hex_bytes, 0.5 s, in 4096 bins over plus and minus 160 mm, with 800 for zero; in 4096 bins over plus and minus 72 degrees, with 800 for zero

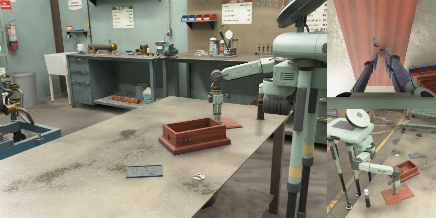R 288 552 1747, -1 100 0, 19 0 -98, 20. Base. Camera 1359, -1 27 96, 100 3 0

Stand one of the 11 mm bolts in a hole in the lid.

7FA8026BE800800800D5E800800800
